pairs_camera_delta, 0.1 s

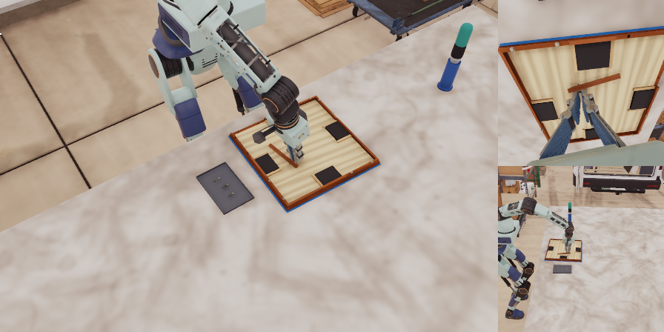R 130 -30 1389, 21 47 86, -64 -60 48, 6. Base. Camera 1099, -1 -63 -78

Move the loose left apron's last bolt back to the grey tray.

position x=-3 y=+1 z=-4 rotation rx=+5.2 ry=+4.7 rz=-4.0 grip=-6 | base forward=+0 left=+0 turn_left=+0.0
